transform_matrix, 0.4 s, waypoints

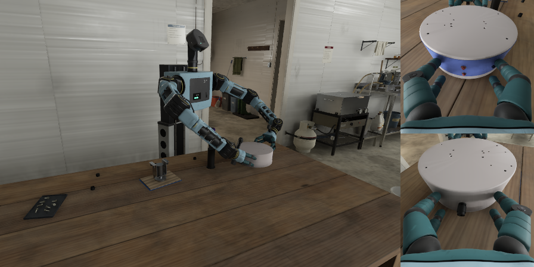R 476 -54 802, 1 87 -50, 100 -1 0, 92, tips 19 -54 131, 19 54 131, -19 52 131, -19 -52 131. L 482 170 802, -2 -87 -49, -100 2 0, 93, tips 18 55 131, 19 -53 131, -19 -51 131, -19 52 131. Base. Camera 1016 -1144 1320, -59 75 -30, 78 62 2
right matrix: 0.010 1.000 0.008 0.476 0.499 -0.012 0.866 -0.054 0.866 -0.005 -0.499 0.802; gripper: 0.092; thumb: 0.019 -0.054 0.131; index: 0.019 0.054 0.131; middle: -0.019 0.052 0.131; ring: -0.019 -0.052 0.131
left matrix: -0.006 -1.000 -0.016 0.482 -0.494 0.017 -0.869 0.170 0.869 0.003 -0.494 0.802; gripper: 0.093; thumb: 0.018 0.055 0.131; index: 0.019 -0.053 0.131; middle: -0.019 -0.051 0.131; ring: -0.019 0.052 0.131
base: 0.000 0.000 0.000

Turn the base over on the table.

right matrix: 0.011 1.000 0.010 0.477 0.502 -0.014 0.865 -0.066 0.865 -0.004 -0.502 0.809; gripper: 0.112; thumb: 0.019 -0.066 0.131; index: 0.019 0.065 0.131; middle: -0.019 0.065 0.131; ring: -0.019 -0.065 0.131
left matrix: -0.003 -1.000 -0.008 0.483 -0.497 0.009 -0.868 0.180 0.868 0.002 -0.497 0.809; gripper: 0.112; thumb: 0.019 0.066 0.130; index: 0.019 -0.065 0.131; middle: -0.019 -0.066 0.131; ring: -0.019 0.065 0.131
